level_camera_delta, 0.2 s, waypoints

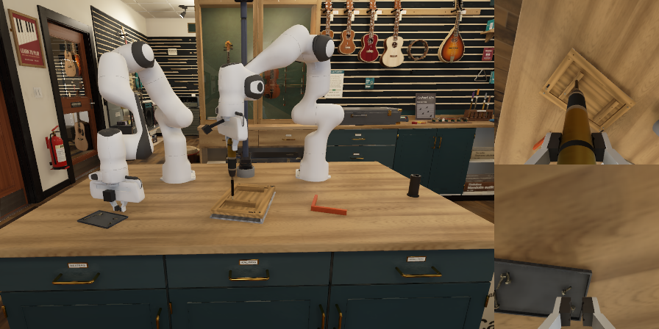R -471 418 947, 0 100 0, 97 0 -24, 11. L -57 200 1002, -1 100 0, -43 0 90, 31. Camera 463, 0 26 97, 100 1 0

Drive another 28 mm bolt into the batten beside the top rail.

R500500500 L500506500500500500469
